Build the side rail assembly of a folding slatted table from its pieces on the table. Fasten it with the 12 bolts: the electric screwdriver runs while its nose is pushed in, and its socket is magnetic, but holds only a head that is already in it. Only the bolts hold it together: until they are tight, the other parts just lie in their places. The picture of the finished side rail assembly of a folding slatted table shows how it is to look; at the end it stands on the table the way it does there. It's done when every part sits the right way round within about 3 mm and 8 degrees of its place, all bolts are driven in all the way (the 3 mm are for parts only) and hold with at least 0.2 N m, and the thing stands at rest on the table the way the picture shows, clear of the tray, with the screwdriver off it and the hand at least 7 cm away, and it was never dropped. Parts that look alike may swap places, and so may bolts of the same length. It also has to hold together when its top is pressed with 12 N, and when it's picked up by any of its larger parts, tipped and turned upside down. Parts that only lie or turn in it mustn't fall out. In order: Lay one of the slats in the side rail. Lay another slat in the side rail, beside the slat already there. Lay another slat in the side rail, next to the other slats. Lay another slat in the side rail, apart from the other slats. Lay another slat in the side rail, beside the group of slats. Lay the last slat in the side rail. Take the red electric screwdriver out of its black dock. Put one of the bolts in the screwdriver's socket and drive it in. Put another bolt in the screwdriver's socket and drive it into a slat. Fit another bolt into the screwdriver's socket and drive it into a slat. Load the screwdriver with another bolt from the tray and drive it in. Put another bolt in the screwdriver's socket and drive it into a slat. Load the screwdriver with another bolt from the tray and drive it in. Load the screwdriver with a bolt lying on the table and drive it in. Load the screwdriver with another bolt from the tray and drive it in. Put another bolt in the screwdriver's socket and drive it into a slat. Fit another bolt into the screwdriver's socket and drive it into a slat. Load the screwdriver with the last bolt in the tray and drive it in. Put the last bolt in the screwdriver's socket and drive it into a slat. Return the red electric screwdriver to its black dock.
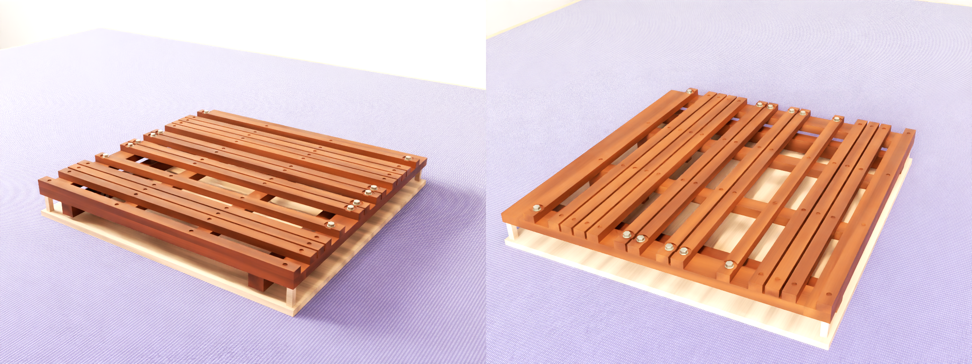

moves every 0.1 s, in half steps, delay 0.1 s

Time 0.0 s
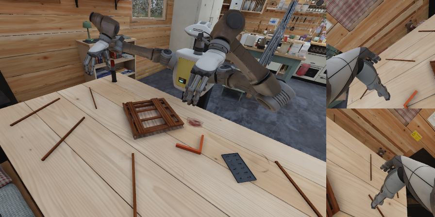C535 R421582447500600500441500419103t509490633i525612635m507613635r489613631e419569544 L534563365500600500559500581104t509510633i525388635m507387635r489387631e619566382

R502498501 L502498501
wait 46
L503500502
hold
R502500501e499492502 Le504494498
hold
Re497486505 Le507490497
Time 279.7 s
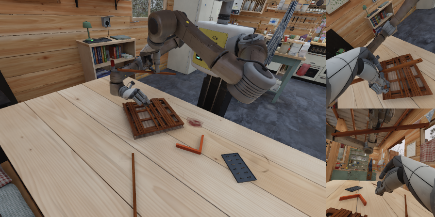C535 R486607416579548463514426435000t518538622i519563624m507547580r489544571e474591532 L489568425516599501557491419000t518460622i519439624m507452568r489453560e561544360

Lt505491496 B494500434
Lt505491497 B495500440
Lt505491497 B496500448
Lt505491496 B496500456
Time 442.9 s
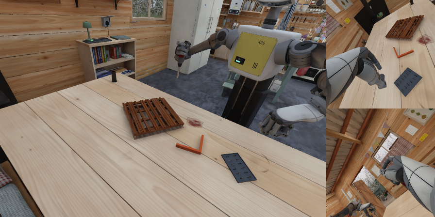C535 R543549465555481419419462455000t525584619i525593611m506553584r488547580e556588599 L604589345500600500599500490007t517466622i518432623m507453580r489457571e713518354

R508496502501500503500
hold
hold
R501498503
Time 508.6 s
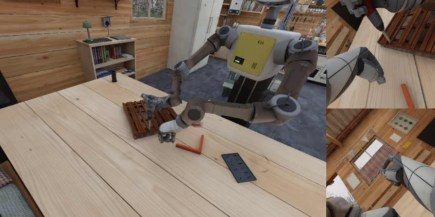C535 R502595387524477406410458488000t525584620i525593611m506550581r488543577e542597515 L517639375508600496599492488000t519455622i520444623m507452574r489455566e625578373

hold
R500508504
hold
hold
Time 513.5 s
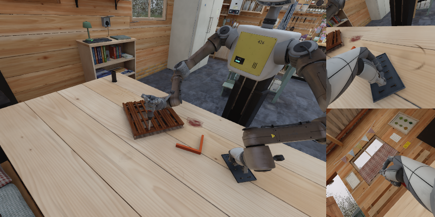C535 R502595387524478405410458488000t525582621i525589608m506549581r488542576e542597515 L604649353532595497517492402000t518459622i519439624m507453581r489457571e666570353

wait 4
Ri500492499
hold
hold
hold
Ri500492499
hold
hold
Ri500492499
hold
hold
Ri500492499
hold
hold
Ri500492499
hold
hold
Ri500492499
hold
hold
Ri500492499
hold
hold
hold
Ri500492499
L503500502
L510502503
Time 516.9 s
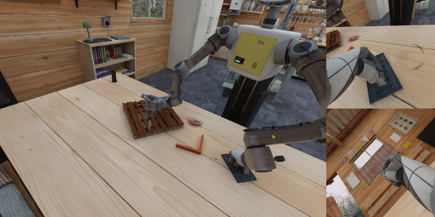C535 R502595387524477405410458488000t525581621i525587605m506549581r488542576e542597515 L606650354532595497516492402000t518459622i519439624m507453581r489457571e668571353

Ri500493499 L503510502
L499508502
L499506502
Ri500493499
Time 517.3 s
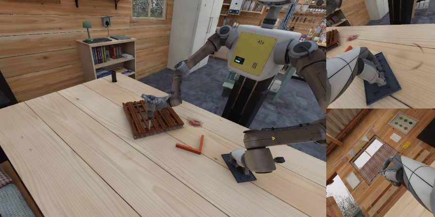C535 R502595388524477405410458488000t525581621i525587605m506549581r488542576e542597515 L607652354532595497516492402000t518459622i519440623m507453581r489457571e669572353

L501504503i499499502
Lt500499500i500499501m500500499
Lt500496499i500502499m500500497r500500498
L500504500t500495499i500503499m500500496r500500497
Lt500496499r500500497
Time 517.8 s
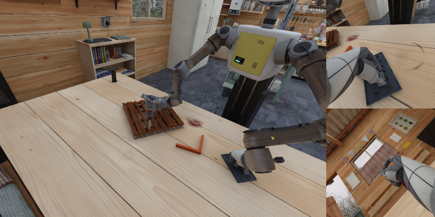C535 R502595388524477405410458488000t525581621i525587605m506549581r487542576e542597515 L607652354532595497516492402000t518458621i520441622m507453579r489457571e669572353

R500508504 Lm500500497r500500497
L501502503t500498500m500500497r500500497
Lt500498500m500500497r500500497
Lt500498500m500500497r500499497
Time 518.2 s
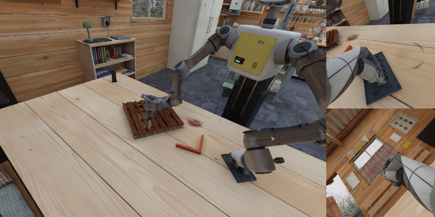C535 R502595387524477405410458488000t525581621i525587605m506549581r487542576e542597515 L607653354532595497516492402000t519456621i520443622m507453574r489456566e669572353

L501498503t500498500m500500497
L501496503t500498500r500499498
L501492503i500502500m500499498r500499498
L501486503t500497499
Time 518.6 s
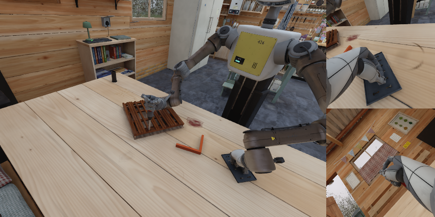C535 R502595387523477405410458488000t525581621i525587605m506549581r487541576e542597515 L607652354532595497516492402000t519455621i520443622m507453571r489455563e669572353

L499480502t500497499i501503499m500499499r500499499
L499480502t500496499m500500499
L499480502t500496499
L502484501t500496499i500504499m500500499r500500499
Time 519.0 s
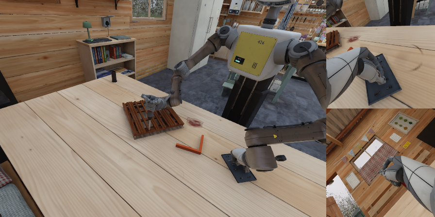C535 R502595387523477405410458488000t525581621i525587605m506549581r487541576e542597515 L607649354532595497516491402000t519455622i520443623m507452570r489454562e670570352

Lt500496499
hold
Lt500496498i501504498
R501510505 Lt500496498
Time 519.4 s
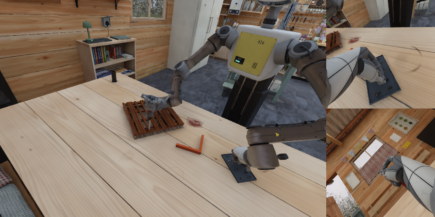C535 R502595387523477405410458488000t525581621i525587605m506549581r487541576e542597515 L607647354532595497516492402000t519455622i520443623m507452569r489454561e670570352

L499498502t500496498
Lt500496498
Lt500496498
Lt500496498
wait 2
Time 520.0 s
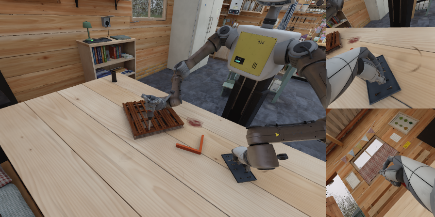C535 R502595387524478405410458488000t525581621i525587605m506549581r487542576e542597515 L607647354532595497516492402000t519455622i520443623m507452569r489454561e670570352

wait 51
R500506504 L494492506498498499500
R500500504 L484478511497496498500
R501496505 L476468513495490497500
R501492505 L478464513492482498500
R501490505m500500496 L481462512489474498500
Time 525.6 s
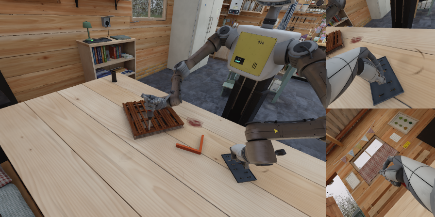C535 R502594387523477406410459488000t525581621i525587605m506549581r487541576e542597516 L603643356534594496521488403000t519455622i520443623m507452569r489454561e669567351

R502490504 L482462510488468500500
R502490504 L482462510488464500500
R504490505497496501500 L484460511488462500500
R506490506499492502500r500501496 L484460511490462501500e514476492
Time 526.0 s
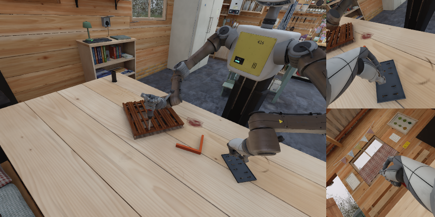C535 R502594388523476406409460488000t525581621i525587605m506549581r487541576e542597516 L599635357536593496543480412000t519455622i520443623m507452569r489454561e674563349

R507492504500492500500 L484462511493462500500
R503496502 L485462510495462501500
R499496502500502500500 L485462510495462504500
R499492502502506501500 L485464510495462504500
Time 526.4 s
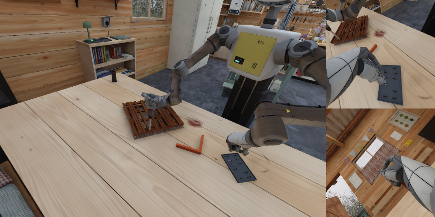C535 R502593388527475407410460484000t525581621i525587605m506549581r488541576e541595516 L596628359536593500563476427000t519455622i520443623m507452569r489454561e677559348

R499492502502508501500 L486464508497460505500
R501486503 L483464509499460506500
R501480503 L483466509500462507500
R501470503498500499500 L483466509502462508500
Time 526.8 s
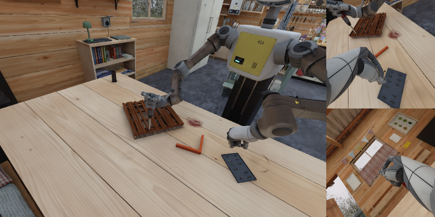C535 R502591388523475406409459488000t525581621i525587605m506549581r488541576e542597517 L592620360531595509584477452000t519455622i520443623m507452569r489454561e684555347

R501460503496496495500e488488500 L484466507504462509500
R501458503492492490500 L484466507506462510500
R501464503489490487500 L485468510506462510500
R501468503489488487500 L483470509506464510500e519490500
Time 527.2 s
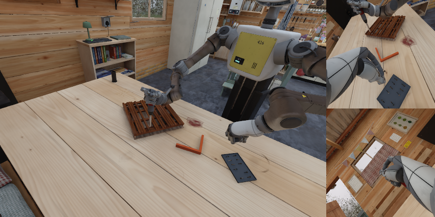C535 R502584388525471408408463487000t525581621i525587605m506549581r488541576e540595517 L588614361523596518595483474000t519455622i520443623m507452569r489454561e688553347

R501468503488488486500 L481470508507464511500
R502468501488488486500 L480472507509464512500
R504468500488488486500 L479474508511464513500
R505468503488488486500 L477476507512466514500
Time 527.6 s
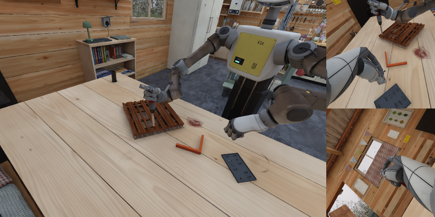C535 R502577388529459414406473481000t525581621i525587605m506549581r488541576e539593515 L583607363507596528600492503000t519455622i520443623m507452569r489454561e694551348

R507470504486486485500e494484487 L475480506513466513500
R510470503486486485500 L474484508513468513500
R510470503488488486500 L475488506512468514500
R514474504488488486500 L476492504512470514500
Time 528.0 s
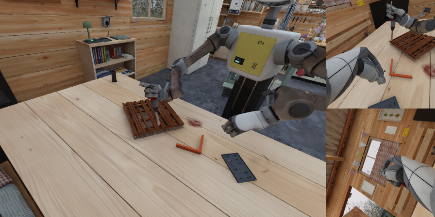C535 R503571388532447422405481474000t525581621i525587605m506549581r488541576e538591514 L577604364490592537596500526000t519455622i520443623m507452569r489454561e696555349

R520476505488488486500 L476496504512474514500
R526484506486488485500 L476502502512474514500
R528490508486488485500 L478506498512476514500
R529492506486486485500 L480510498512476514500
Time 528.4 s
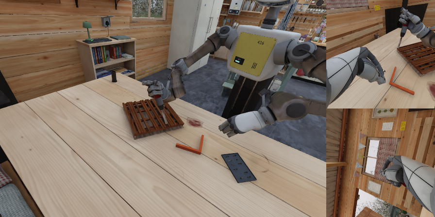C535 R507567389532436430406489467000t525581621i525587605m506549581r488541576e539593514 L571603364473587542589506545000t519455622i520444623m507452569r489454561e697564351

R529494506488486486500 L482512499512478514500
R531496507488488486500 L483514497512478514500
R531496507486488485500 L485514494513480513500
R531496507486486485500e509506489 L488516493513480513500
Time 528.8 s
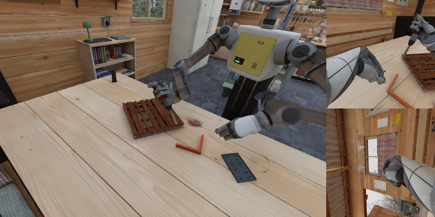C535 R513566390530426439409497459000t525581621i525587605m506548581r488541576e542596513 L566606363458579545580509560000t519455622i520444623m507452569r489454561e697576356

R532496505486486485500m500500496r500501496 L488516493512480514500
R531498502488488486500 L490518494512482514500
R531502500488488486500 L492518493512484514500
R530508497488488488500 L493518491511484513500
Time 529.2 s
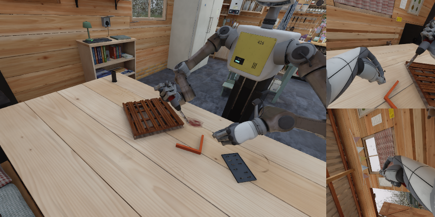C535 R519566391527419448413502451000t525581621i525587605m506548580r488541575e544597512 L563609361446571545571510569000t519455622i520444623m507452569r489454561e697586361

R531514495490492489500r500501496 L492518490511484513500
R531518495494494494500 L490518489510486511500
R526518495497498498500 L489516487508488510500
R521514496 L491512488507492509500
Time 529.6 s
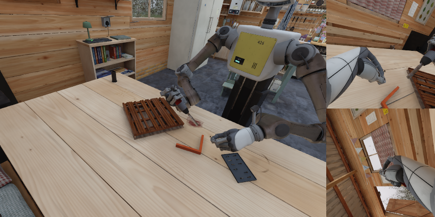C535 R525569390524414456416504445000t525581621i525587605m506548580r488541575e548600509 L561613358434561544562510578000t519455622i520444623m507452569r489454561e696599370

R515510498 L493504489503494507500t502496499
R510504499 L493498491t502496499
R507502500 L496496495502498501500t502496499
L497496498t502496498i501505497
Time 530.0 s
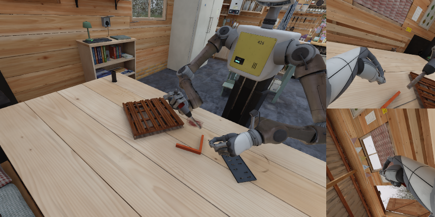C535 R528572389524413456416504445000t525581621i525587605m506548580r488541575e550601507 L559614355430557543558510581000t519455622i520443623m507452569r489454561e695601372

R505498503 L498498499
L500498500t502496498
R502498504 L500498500
hold
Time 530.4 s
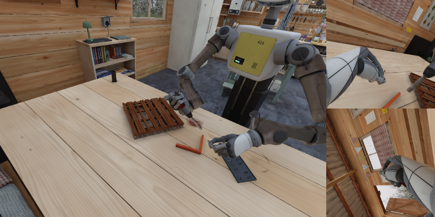C535 R529572389524413456416504445000t525581621i525587605m506548580r488541575e550602507 L558614354430557544558509581000t519455622i520444623m507452569r489454561e695601371

hold
hold
Lt502496499
Lt502496499
Lt502496499
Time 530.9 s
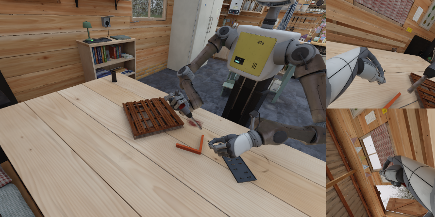C535 R529573389524413456416504445000t525581621i525587605m506548580r488541575e550602507 L558614354430557544558509581000t519455622i520444623m507452569r489454561e694601371

Lt502496498
Lt502496498
Lt502496498
Lt502496499
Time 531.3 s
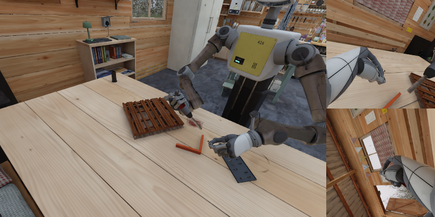C535 R529573389524413456416504445000t525581621i525587605m506548580r488541575e550602507 L558614354430557544558509581000t519455622i520444623m507452569r489454561e694601371

Lt502496499
Lt502496499
Lt502496498
Lt502496498
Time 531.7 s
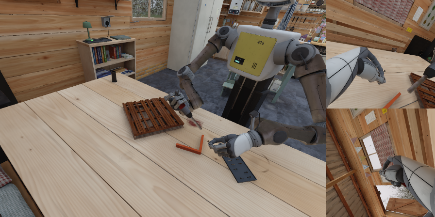C535 R529573389524413456416504445000t525581621i525587605m506548580r488541575e550602507 L558614354430557544558509581000t519455622i520444623m507452569r489454561e694601371

Lt502496498
Lt502496499
Lt502496499i500504498
Lt502496499
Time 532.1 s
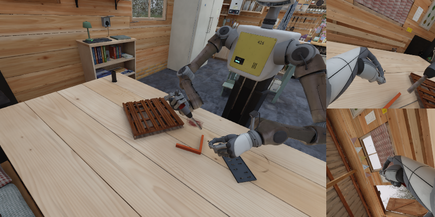C535 R529573389524413456416504445000t525581621i525587605m506548580r488541575e550602507 L558614354430557544558509581000t519455622i520444623m507452569r489454561e694601371

Lt502496498
Lt502496498
L501498505t502496498
L502500513t502496498
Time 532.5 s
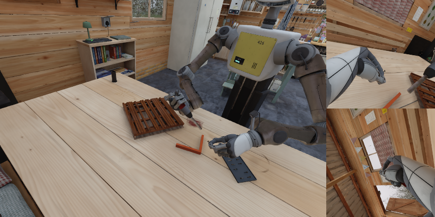C535 R529573389524413456416504445000t525581621i525587605m506548580r488541575e550602507 L558614354430557544558509581000t519455622i520444623m507452569r489454561e695601371

L503502523499500502500t502496498
R502494504 L505504531t502496498
R504494505 L505506538497502501500t502496499
L505508543t502496499
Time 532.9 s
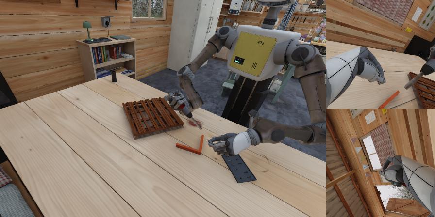C535 R529573389524413456416504445000t525581621i525587605m506548580r488541575e550602508 L559615358430557543558510581000t519455622i520444623m507452569r489454561e695604374

R504496505 L505510547499502502500t502496498
R504494505 L503508549499502502500t502496498
R504494505 L502508548499504502500t502496498
L501506545t502496498e500516516
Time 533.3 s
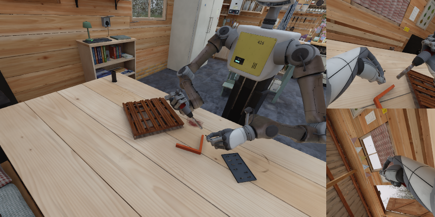C535 R529572389524413456416504445000t525581621i525587605m506548580r488541575e550602508 L559618367430557544559511580000t519455622i520444623m507452569r489454561e696609380

R503496502e495494497 L501506540499502502500t502496498
R503494502 L502504532t502496498
L502502524t502496499
R502496504 L501500514t502496499
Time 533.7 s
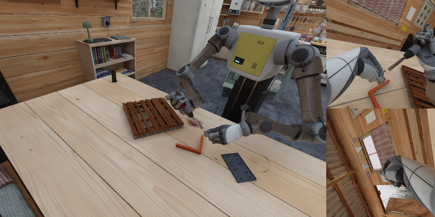C535 R530572389524414456416504445000t525581621i525587605m506548580r488541575e550602508 L559619375430556544560512579000t519455622i520444623m507452569r489454561e696613385

L500498507t502496498
Lt502496498
Lt502496498
Lt502496498
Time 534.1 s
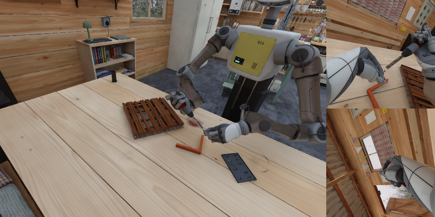C535 R530572389524413456416504445000t525581621i525587605m506548580r488541575e550602508 L559620376430556544560512579000t519455622i520444623m507452569r489454561e696614385

Lt502496498
Lt502496498
Lt502496499
Lt502496499
Lt502496498
Lt502496498
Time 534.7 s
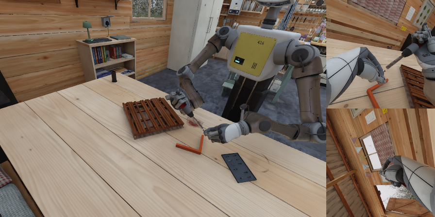C535 R530572389524413456416504445000t525581621i525587605m506548580r488541575e550602508 L559620376430556544560512579000t519455622i520443623m507452569r489454561e696613385

Lt502496498
Lt502496498
Lt502496498
Lt502496498
Lt502496499
Lt502496499
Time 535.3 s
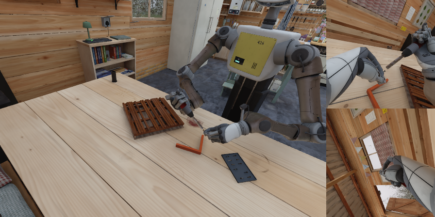C535 R530572389524413456416504445000t525581621i525587605m506548580r488541575e550602508 L559620376430556544560512579000t519455622i520444623m507452569r489454561e696613385

Lt502496498
Lt502496498
Lt502496498i501505497
L501496503498500499500t502493497i501507496
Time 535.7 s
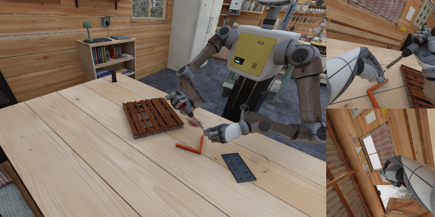C535 R530572389524413456416504445000t525581621i525587605m506548580r488541575e550602508 L559620376430556544560512579000t519455622i520444623m507452569r489454561e696613385

L501494503t502493497m500500499r500499500
L499492502t502492497i501508496
L499492502t502492497
L498492503t502492497r500500499
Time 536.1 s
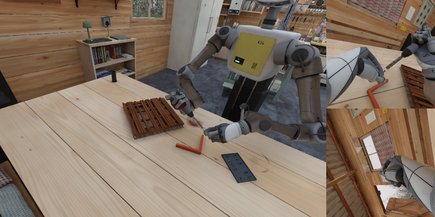C535 R530572389524413456416504445000t525581621i525587605m506548580r488541575e550602508 L559619376431557544560512579000t519455622i520444623m507452568r489453561e696613384

L497494505i502508495
L497494505
L497494505
L498494503t502492497
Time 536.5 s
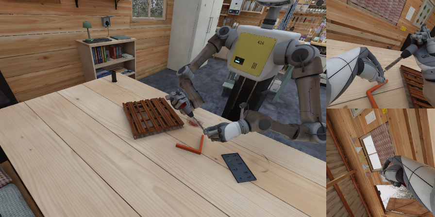C535 R530572389524413456416504445000t525581621i525587605m506548580r488541575e550602508 L558618376431557544560512579000t519455622i520444623m507452568r489453560e695613384

L498494503t502492497
Lt502492497
Ri500493499 L499496502t502492497
L497496501t502492497
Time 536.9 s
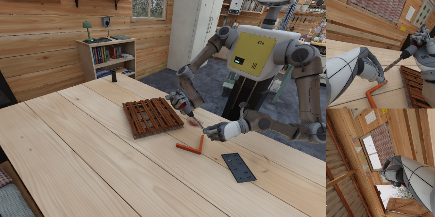C535 R530572389524414456416504445000t525581621i525587605m506548580r488541575e550602508 L558617376431557544560512579000t519455622i520444623m507452568r489453560e694613384

Lt502492497
L499496502501498498500t503492497
L499496502504496498500t503492497
L501496503507492497500t503492496
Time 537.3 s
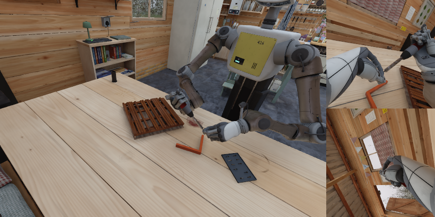C535 R530572389524414456416504445000t525581621i525587605m506548580r488541575e550602508 L558617376431557544560511579000t519455623i520443623m507452568r489453560e693613384

L501496505509486493500t503492496
L501496505511484493500t503492497
L501498505511484493500t503492497
L501498505510484494500t503492497
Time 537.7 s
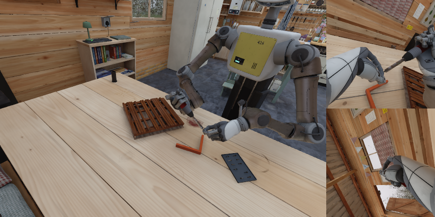C535 R530572389524414456416504445000t525581621i525587605m506548580r488541575e550602508 L558617376429557542552503585000t519455622i520443623m507452568r489453560e691617388

L502498508510484494500t503492497
L501496505511490493500t503492497
L500498504515498490500t503492497
L500498500517506491500t503492497
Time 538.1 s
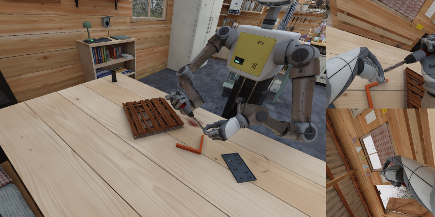C535 R530572389524414456416504445000t525581621i525587605m506548580r488541575e550602508 L558617377428557539545495589000t519455622i520443623m507452568r489453560e688619391

L500498500514510492500t503492496
L500498500513512494500t503493496
L500498500513512494500t503492496
L500496500513514494500t503492497e496464456
